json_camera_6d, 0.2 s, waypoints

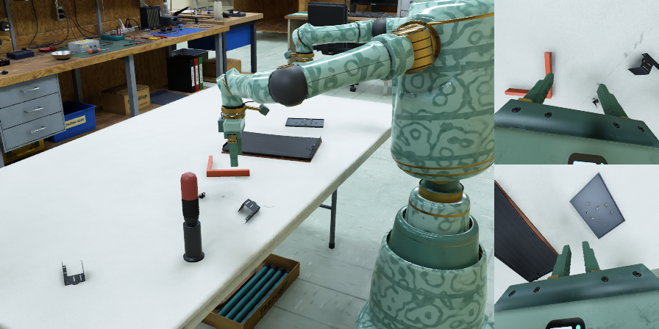R 210 -263 1940, 2 92 38, 60 -32 74, 23. L -31 -24 1502, 4 92 39, -11 39 -91, 83. Base. Camera 648, -2 -92 -38
{"right": {"position": [0.210, -0.263, 1.940], "rotation": [-0.801, -0.217, 0.558, 0.598, -0.316, 0.736], "gripper": 0.023}, "left": {"position": [-0.031, -0.024, 1.502], "rotation": [0.993, 0.001, -0.116, -0.107, 0.390, -0.915], "gripper": 0.083}, "base": [0.000, 0.000, 0.000]}

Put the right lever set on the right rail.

{"right": {"position": [0.210, -0.263, 1.940], "rotation": [-0.801, -0.217, 0.558, 0.598, -0.316, 0.736], "gripper": 0.023}, "left": {"position": [-0.069, -0.012, 1.470], "rotation": [0.986, -0.100, 0.134, 0.162, 0.375, -0.913], "gripper": 0.080}, "base": [0.000, 0.000, 0.000]}
